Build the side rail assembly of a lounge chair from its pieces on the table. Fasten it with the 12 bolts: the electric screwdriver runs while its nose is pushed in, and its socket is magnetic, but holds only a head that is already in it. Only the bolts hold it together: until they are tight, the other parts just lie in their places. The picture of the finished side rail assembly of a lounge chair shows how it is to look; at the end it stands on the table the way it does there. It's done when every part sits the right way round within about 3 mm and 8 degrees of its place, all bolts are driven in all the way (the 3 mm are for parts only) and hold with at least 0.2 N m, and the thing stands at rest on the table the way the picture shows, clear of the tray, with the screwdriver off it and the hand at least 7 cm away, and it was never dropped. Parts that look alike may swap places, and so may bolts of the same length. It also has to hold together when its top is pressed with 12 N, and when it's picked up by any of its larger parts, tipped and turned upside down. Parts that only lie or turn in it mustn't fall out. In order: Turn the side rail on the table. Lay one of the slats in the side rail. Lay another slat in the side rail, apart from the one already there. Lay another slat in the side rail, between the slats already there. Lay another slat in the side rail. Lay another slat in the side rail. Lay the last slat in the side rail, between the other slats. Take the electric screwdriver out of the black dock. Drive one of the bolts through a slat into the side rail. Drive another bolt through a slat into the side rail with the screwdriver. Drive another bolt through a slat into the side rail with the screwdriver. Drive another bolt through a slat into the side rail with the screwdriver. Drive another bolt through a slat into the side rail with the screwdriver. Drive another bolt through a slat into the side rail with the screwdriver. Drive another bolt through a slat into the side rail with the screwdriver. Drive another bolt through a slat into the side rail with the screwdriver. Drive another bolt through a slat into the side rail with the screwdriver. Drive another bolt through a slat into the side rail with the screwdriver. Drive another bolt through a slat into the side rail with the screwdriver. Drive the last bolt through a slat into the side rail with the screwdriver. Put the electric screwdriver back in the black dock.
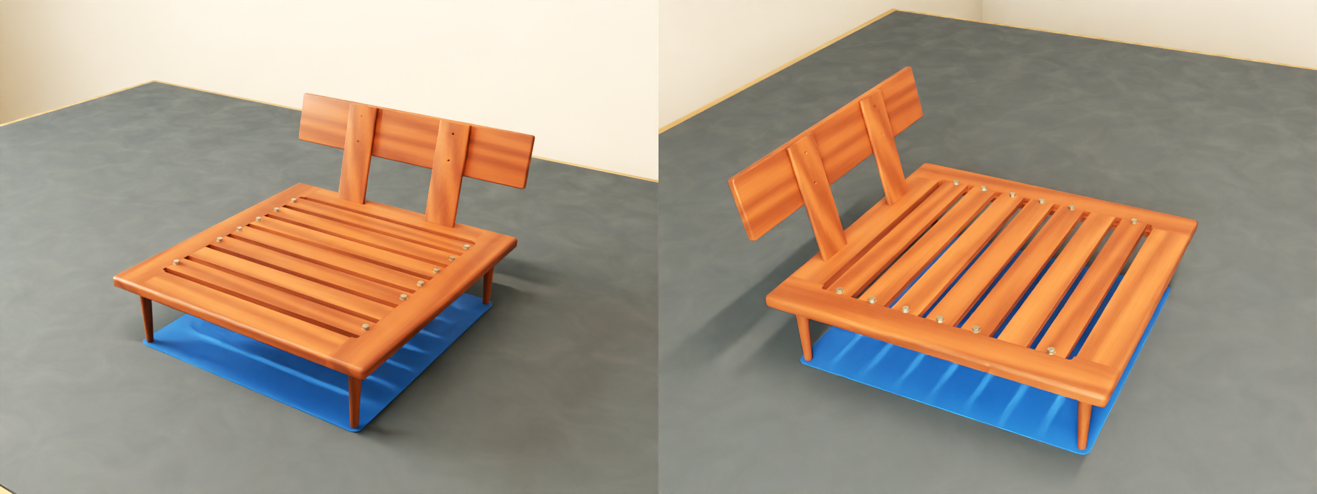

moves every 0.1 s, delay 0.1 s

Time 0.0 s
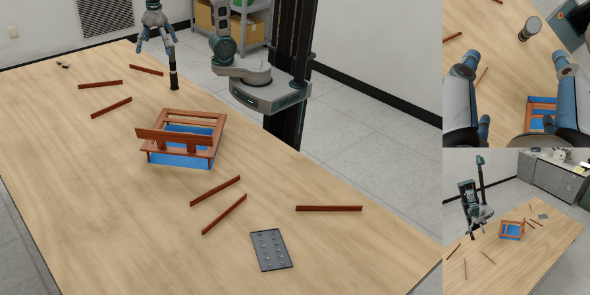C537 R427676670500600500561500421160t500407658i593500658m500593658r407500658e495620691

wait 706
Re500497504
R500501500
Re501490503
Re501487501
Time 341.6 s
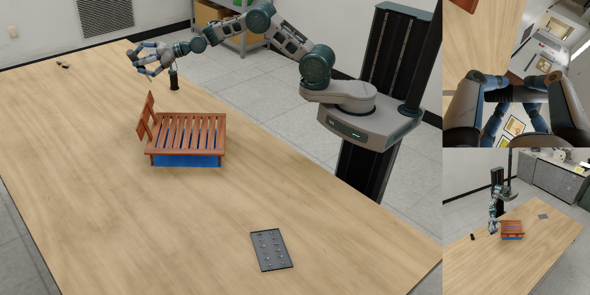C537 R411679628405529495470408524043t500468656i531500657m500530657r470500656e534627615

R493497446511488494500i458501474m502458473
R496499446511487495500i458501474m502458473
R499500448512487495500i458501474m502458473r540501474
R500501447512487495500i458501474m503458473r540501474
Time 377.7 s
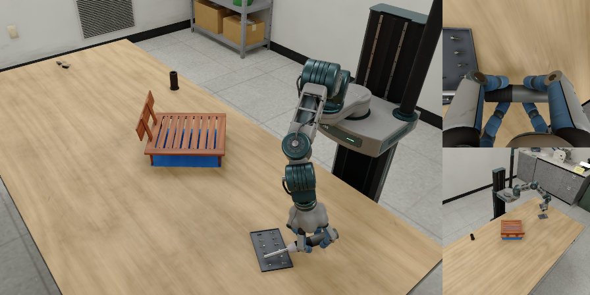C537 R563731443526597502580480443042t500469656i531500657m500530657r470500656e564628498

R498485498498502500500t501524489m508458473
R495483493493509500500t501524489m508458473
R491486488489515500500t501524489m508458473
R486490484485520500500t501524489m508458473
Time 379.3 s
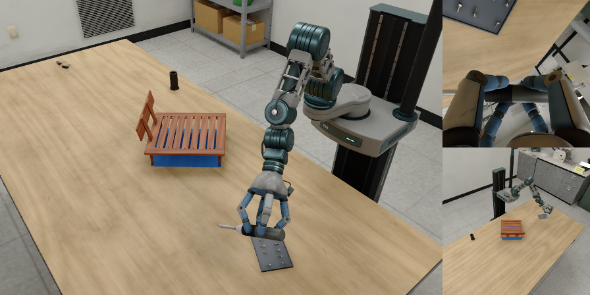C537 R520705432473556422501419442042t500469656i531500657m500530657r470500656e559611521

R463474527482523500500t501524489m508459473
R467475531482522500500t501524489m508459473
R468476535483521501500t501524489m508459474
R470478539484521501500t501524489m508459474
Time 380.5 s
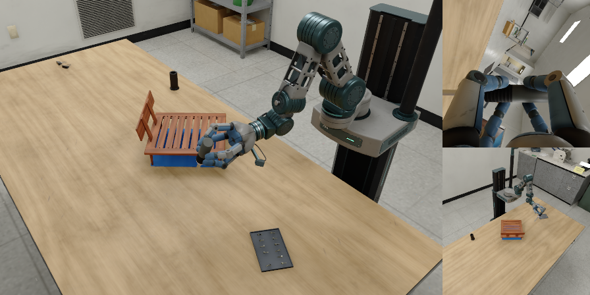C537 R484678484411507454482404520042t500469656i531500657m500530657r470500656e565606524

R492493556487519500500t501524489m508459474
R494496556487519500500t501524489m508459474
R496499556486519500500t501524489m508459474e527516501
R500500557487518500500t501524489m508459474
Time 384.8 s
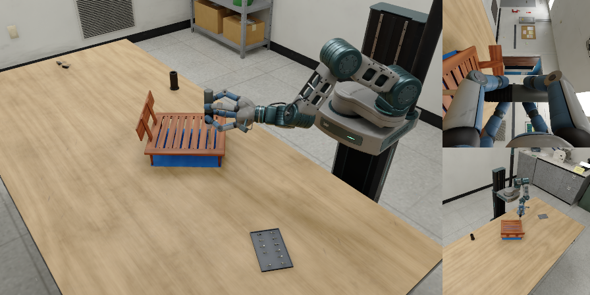C537 R487684548402501521514429569042t500469656i531500657m500530657r470500656e585627527

R500501498t501524489m509459474
R501502496t501524489m509459474
R501503494t501524489m509459474
R501502495t501524489m509459474
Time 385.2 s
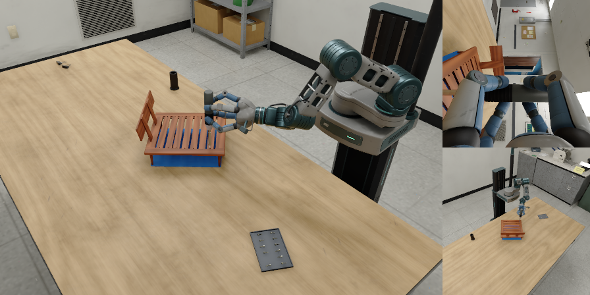C537 R487684547402501521514429569042t500469656i531500657m500530657r470500656e585628527

R500502497t501524489m509459474
R500502499t501524489m509459474
R500501501t501524488m509459474
Rt501524488m509459474
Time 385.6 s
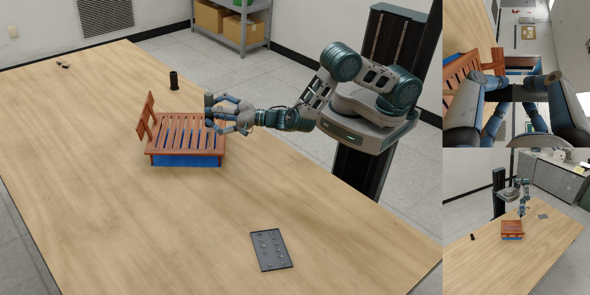C537 R487686546402501521514429569042t500469656i531500657m500530657r470500656e585629526

R500500501t501524489m509459474
R500501500t501524489m509459474
Rt501524489m509459474
R500500500t501524489m509459474
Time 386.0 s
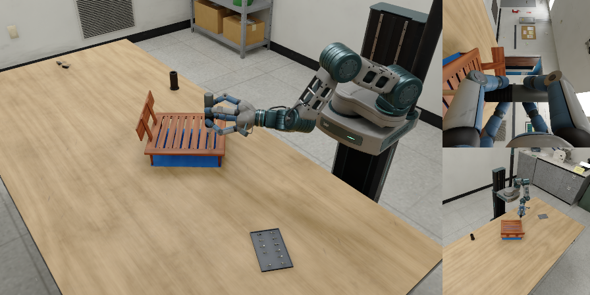C537 R487686546402501521514429569042t500469656i530500657m500530657r470500656e585630526

R500501500t501524489m509459474
Rt501524489m509459474
R500502500t501524489m509459474
R500499500t501524489m509459474
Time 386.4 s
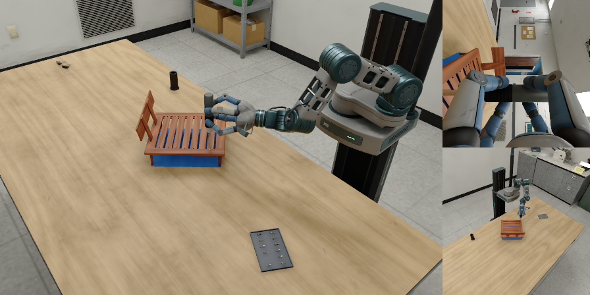C537 R487686546402501521515429569042t500469656i531500657m500530657r470500656e585630526

Rt501524489m509459474
Rt501524489m509459474
Rt501524489m509459474
Rt501524489m509459474
Rt501524489m509459474
Rt501524489m509459474
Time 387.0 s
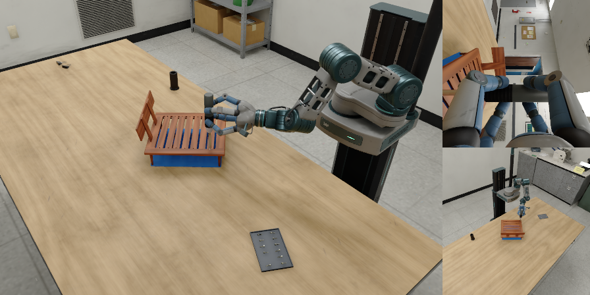C537 R487686546402501521514429569042t500469656i530500657m500530657r470500656e585630526

R500499501t501524489m509459474
Rt501524489m509459474
Rt501524489m509459474
Rt501524489m509459474
Rt501524489m509459474
Rt501524489m509459474
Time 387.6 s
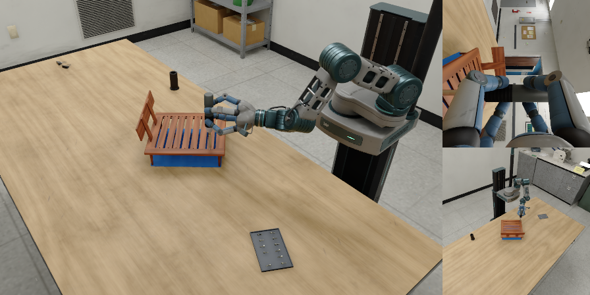C537 R487686546402501521514429569042t500469656i530500657m500530657r470500656e585630526

Rt501524489m509459474r533500480
Rt501524489m509459474
Rt501524489m509459474
Rt501524489m509459474
R500500500t501524489m509459474
R500501500t501524489m509459474
Rt501524489i458500473m509459474
Rt501524489m509459474
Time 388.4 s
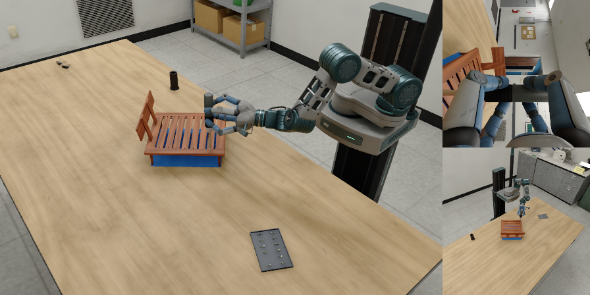C537 R487686546402501521515429569042t500469656i531500657m500530657r470500656e585630526

Rt501524489m509459474
Rt501524489m509459474
Rt501524489m509459474
Rt501524489m509459474
Rt501524489m509459474
Rt501524489m509459474
Rt501524489m509459474r533500481
Rt501524489m509459474
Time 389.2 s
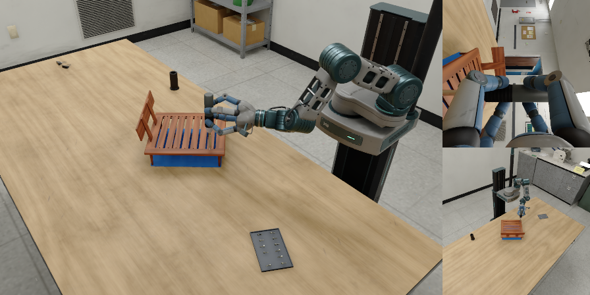C537 R487686546402501521515429569042t500469656i530500657m500530657r470500656e585630526

Rt501524489m509459474
Rt501524489m509459474
Rt501524489m509459474
Rt501524489m509459474
Rt501524489m509459474
Rt501524489m509459474
Rt501524489m509459474
Rt501524489m509459474
Rt501524489m509459474
Rt501524489m509459474
Rt501524489m509459474
R500499500t501524489m509459474
R500497500t501524489m509459474
R500496502t501524489m509459474
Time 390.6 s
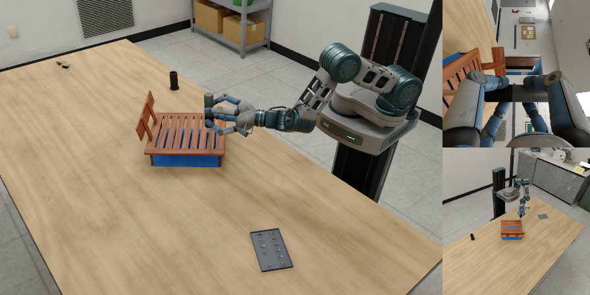C537 R487686546402501521514429569042t500469656i530500657m500530657r470500656e585630526

R500496506t501524489m509459474
R500496506t501524489m509459474
Rt501524489m509459474
Rt501524489m509459474
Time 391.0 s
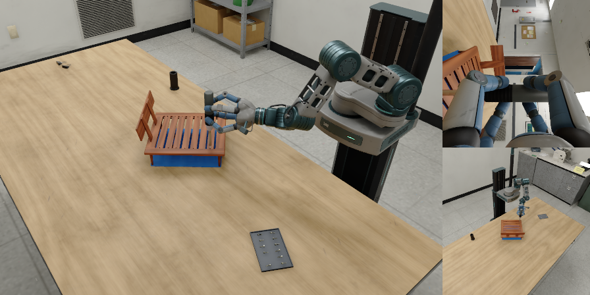C537 R487685548402501521514429569042t500469656i530500657m500530657r470500656e585628527

Rt501524489m509459474
Rt501524489m509459474
Rt501524489m509459474
Rt501524489m509459474
Rt501524489m509459474
Rt501524489m509459474
Rt501524489m509459474
Rt501524489m509459474
Rt501524489m509459474r533501481
Rt501524489m509459474r533501481
Rt501524489m509459474r533501481
Rt501524489m509459474r533501481
Rt501524489m509459474r533501481
Rt501524489m509459474r533501481
Rt501524489m509459474r533501481
Rt501524489m509459474r533501481
Rt501524489m509459474r533501481
Rt501524489m509459474r533501481
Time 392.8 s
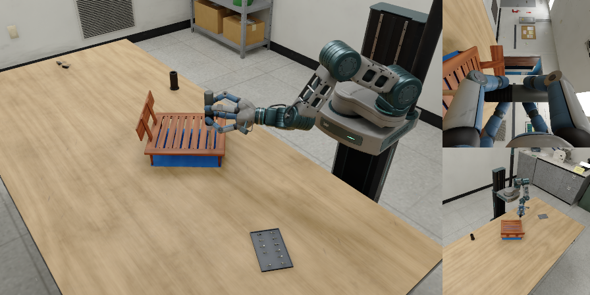C537 R487685548402501521514429569042t500469656i530500657m500530657r470500656e585628527

Rt501524489m509459474r533501481
Rt501524489m509459474r533501481
Rt501524489m509459474r533501481
Rt501524489m509459474r533501481
Rt501524489m509459474r533501481
Rt501524489i458501473m509459474r533501481
R500500500t501524489i458501473m509459474
R500500501t501524489i458501473m509459474
R499501501t501524489i458501473m509459474
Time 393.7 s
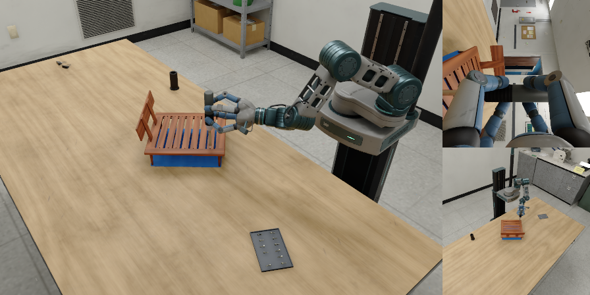C537 R487685548402501521514429569042t500469656i530500657m500530657r470500656e585628527

Rt501524489i458501473m509459474
R500501500t501524489i458501473m509459474
R500501500t501524489i458501473m509459474
Rt501524489i458501473m509459474
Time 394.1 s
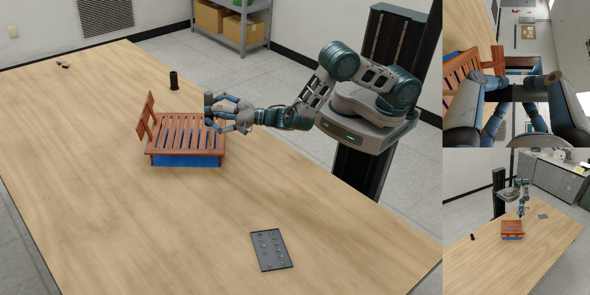C537 R487686548402501521514429569042t500469656i530500657m500530657r470500656e584629527

R500500501t501524489i458501473m510459474
Rt501524489i458501473m510459474
R501500500t501524489i458501473m510459474
R500501499t501524489i458501473m510459474
R500501500t501524489i458501473m510459474
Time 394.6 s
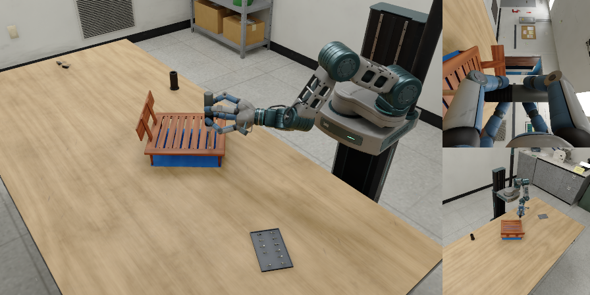C537 R487686548402501521514429569042t500469656i530500657m500530657r470500656e584630527

R500501500t501524489i458501473m510459474
R501501500t501524489i458501473m510459474
R501502499t501524489i458501473m510459474
Rt501524489i458501473m510459474
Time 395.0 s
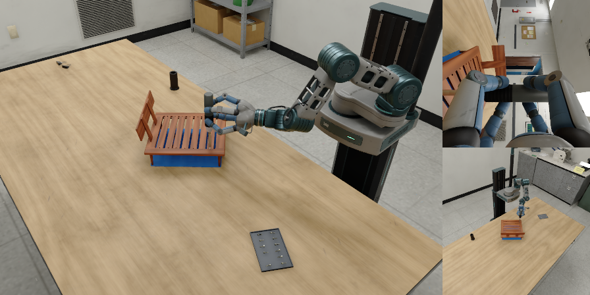C537 R487687548402501521514429569042t500469656i530500657m500530657r470500656e584630527

R500501500t501524489i458501473m510459474
R501501500t501524489i458501473m510459474
R502501500t501524489i458501473m510459474
R500501501t501524489i458501473m510459474
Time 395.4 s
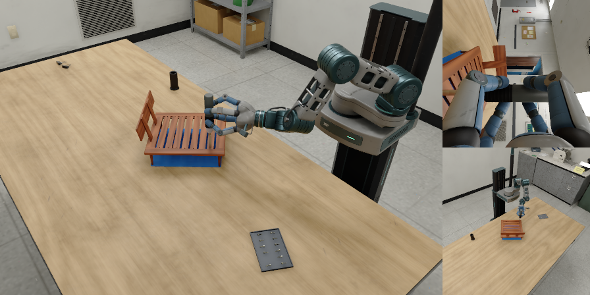C537 R488688547402501521514429569042t500469656i530500657m500530657r470500656e584631526

R498501502t501524489i458501473m510459474
R499501500t501524489i458501473m510459474r532501482
R500500500t501523490i458501473m510459474r532501482
Rt501523490i458501473m510459474r532501482
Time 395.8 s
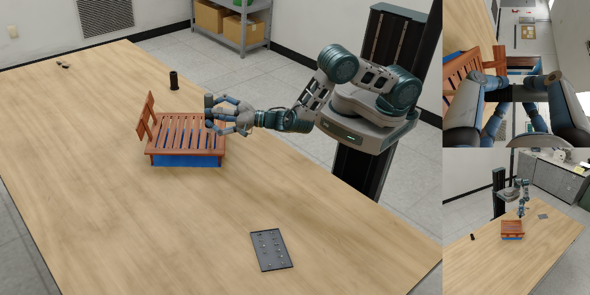C537 R487688548402501521515429569042t500469656i530500657m500530657r470500656e584631527

Rt501523489i458501473m510459474r532501482
Rt501524489i458501473m510459474r532501482
Rt501524489i458501473m510459474r532501482
Rt501523489i458501473m510459474r532501482
Rt501523489i458501473m510459474r532501482
Rt501523490i458501473m510459474r532501482
Rt501523490i458501473m510459474r532501482
Rt501523489i458501473m510459474r532501482
Rt501524489i458501473m510459474r532501482
Rt501523489i458501473m510459474r532501482
Rt501523489i458501473m510459474r532501482
Rt501523489i458501473m510459474r532501482
Rt501523490i458501473m510459474r532501482
Rt501523490i458501473m510459474r532501482
Rt501523489i458501473m510459474r532501482
Rt501523489i458501473m510459474r532501482
Rt501523489i458501473m510459474r532501482
Rt501523490i458501473m510459474r532501482
Rt501523490i458501473m510459474r532501482
Rt501523489i458501473m510459474r532501482
Rt501523489i458501473m510459474r532501482
Rt501523489i458501473m510459474r532501482
Rt501523489i458501473m510459474r532501482
Rt501523490i458501473m510459474r532501482
Rt501523490i458501473m510459474r532501482
Rt501523489i458501473m510459474r532501482
Rt501523489i458501473m510459474r532501482
Rt501523489i458501473m510459474r532501482
R500498500t501523490i458501473m510459474r532501482
R500496500t501523490i458501473m510459474r532501482
R500495500t501523489i458501473m510459474r532501482
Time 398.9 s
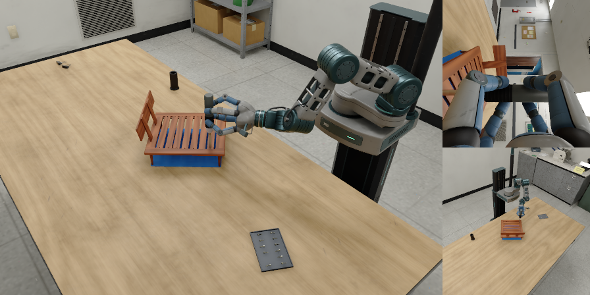C537 R487688548402501521514429569042t500469656i530500657m500530657r470500656e584630527

Rt501523489i458501473m510459474r532501482
Rt501523489i458501473m510459474r532501482
Rt501523490i458501473m510459474r532501482
Rt501523490i458501473m510459474r532501482
Rt501523489i458501473m510459474r532501482
R500500500t501523489i458501473m510459474r532501482
R500501501t501523489i458501473m510459474r532501482
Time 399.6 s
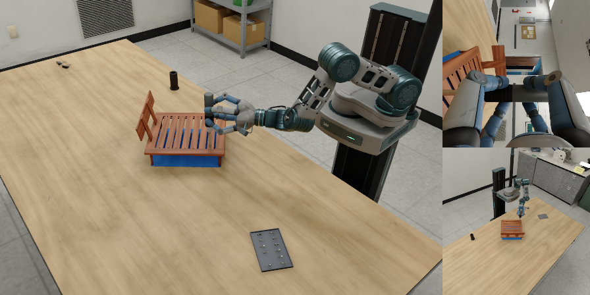C537 R487687548402501521514429569042t500469656i530500657m500530657r470500656e584630527

R500502501t501523490i458501473m510459474r532501482
R500502502t501523490i458501473m510459474r532501482
R499501501t501523490i458501473m510459474r532501482
R499500499t501523489i458501473m510459474r532501482
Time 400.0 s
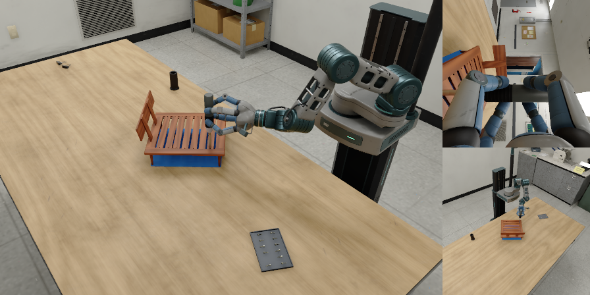C537 R487688548402501521514429569042t500469656i530500657m500530657r470500656e584631527

R500500498t501523489i458501473m510459474r532501482
R503500499t501523490i458501473m510459474r532501482
R502500501t501523490i458501473m510459474r532501482
R498500501t501523489i458501473m510459474r532501482
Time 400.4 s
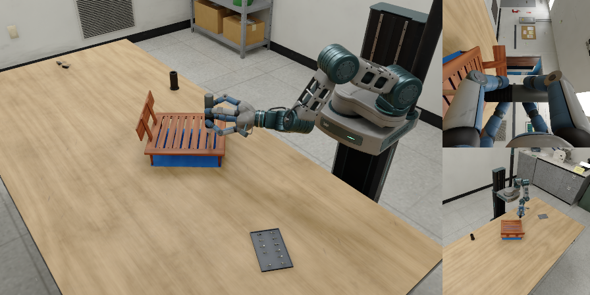C537 R488688548402501521514429569042t500469656i530500657m500530657r470500656e584631527

R497500500t501523489i458501473m510459474r532501482
R501500498t501523490i458501473m510459474r532501482
Rt501523490i458501473m510459474r532501482
R501500500t501523490i458501473m510459474r532501482
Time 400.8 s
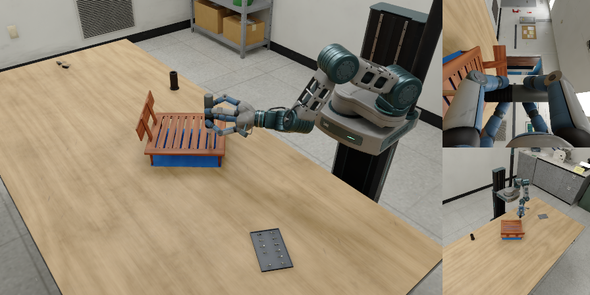C537 R488688548402501521514429569042t500469656i530500657m500530657r470500656e584631526

R499500501t501523490i458501473m510459474r532501482
R499500501t501523490i458501473m510459474r532501482
Rt501523490i458501473m510459474r532501482
Rt501523490i458501473m510459474r532501482
Rt501523490i458501473m510459474r532501482
Rt501523490i458501473m510459474r532501482
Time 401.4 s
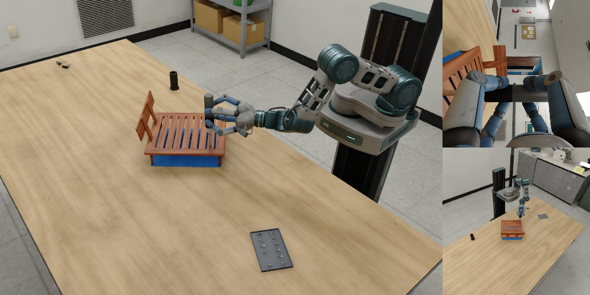C537 R487688548402501521514429569042t500469656i530500657m500530657r470500656e584631527

Rt501523490i458501473m510459474r532501482
Rt501523490i458501473m510459474r532501482
Rt501523490i458501473m510459474r532501482
Rt501523490i458501473m510459474r532501482
Rt501523490i458501473m510459474r532501482
Rt501523490i458501473m510459474r532501482
Rt501523490i458501473m510459474r532501482
Rt501523490i458501473m510459474r532501482
Rt501523490i458501473m510459474r532501482
Rt501523490i458501473m510459474r532501482
Rt501523490i458501473m510459474r532501482
Rt501523489i458501472m510459474r532501482
Rt501523489i458501472m510459474r532501482
Rt501523490i458501473m510459474r532501482
Rt501523490i458501473m510459474r532501482
Rt501523490i458501473m510459474r532501482
Rt501523490i458501473m510459474r532501482
Rt501523490i458501473m510459474r532501482
Rt501523490i458501473m510459474r532501482
Rt501523490i458501473m510459474r532501482
Rt501523490i458501473m510459474r532501482
Rt501523490i458501473m510459474r532501482
Rt501523490i458501473m510459474r532501482
Rt501523490i458501473m510459474r532501482
R499501500t501523490i458501473m510459474r532501482
R499503500t501523490i458501473m510459474r532501482
Rt501523490i458501473m510459474r532501482
Rt501523490i458501473m510459474r532501483
R500503500t501523490i458501473m510459474r532501483
Rt501523490i458501473m510459474r532501482
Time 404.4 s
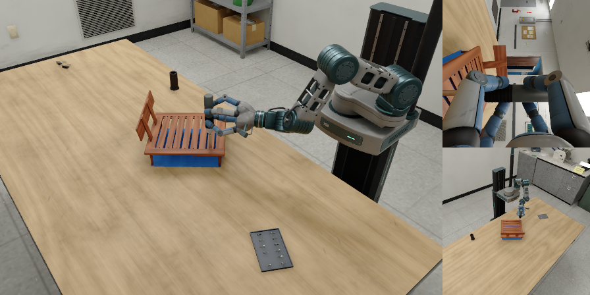C537 R487688548402501521514429569042t500469656i530500657m500530657r470500656e583631526

Rt501523490i458501473m511459474r532501482
R500503500t501523490i458501473m511459474r532501482
R500504500t501523490i458501473m511459474r532501483
Rt501523490i458501473m511459474r532501483
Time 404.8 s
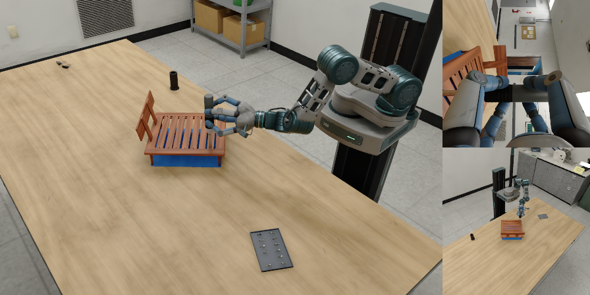C537 R487689548402501521514429569042t500469656i530500657m500530657r470500656e583632526

Rt501523490i458501473m511459474r532501483
Rt501523490i458501473m511459474r532501482
Rt501523490i458501473m511459474r532501482
R499504501t501523490i458501473m511459474r532501483
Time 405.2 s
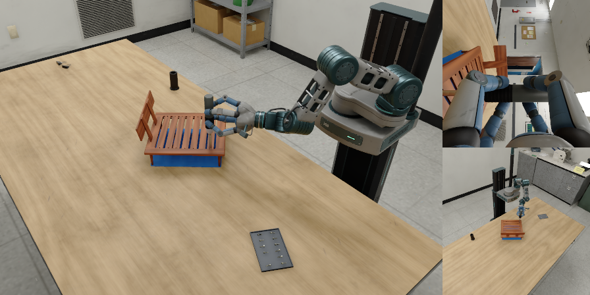C537 R487689548402501521515429569042t500469656i530500657m500530657r470500656e583632526

Rt501523490i458501473m511459474r532501483
Rt501523490i458501473m511459474r532501483
Rt501523490i458501473m511459474r532501483
R500504500t501523490i458501473m511459474r532501483
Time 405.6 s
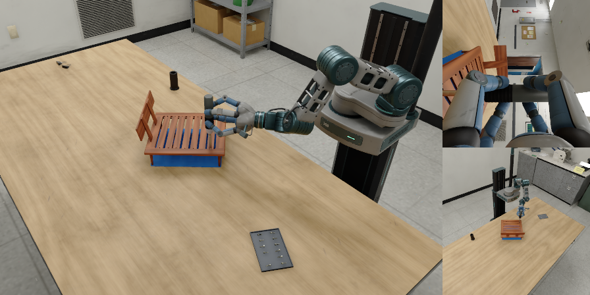C537 R487689548402501521514429569042t500469656i530500657m500530657r470500656e583632526

Rt501523490i458501473m511459474r532501483
Rt501523490i458501473m511459474r532501483
Rt501523490i458501473m511459474r532501483
Rt501523490i458501473m511459474r532501483
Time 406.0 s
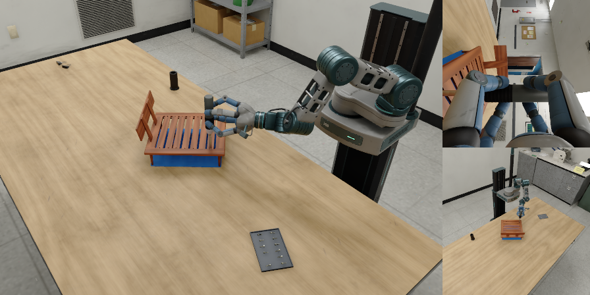C537 R487689548402501521514429569042t500469656i530500657m500530657r470500656e583632526

Rt501523490i458501473m511459474r532501483
R499504500t501523490i458501473m511459474r532501483
Rt501523490i458501473m511459474r532501483
Rt501523490i458501473m511459474r532501483
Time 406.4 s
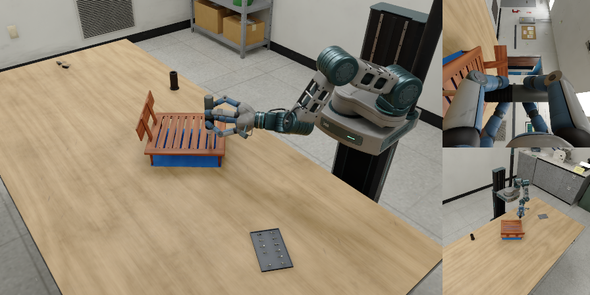C537 R487690548402501521514429569042t500469656i530500657m500530657r470500656e583633526

Rt501523490i458501473m511459474r532501483
R500504501t501523490i458501473m511459474r532501483
Rt501523490i458501473m511459474r532501483
Rt501523490i458501473m511459474r531501483
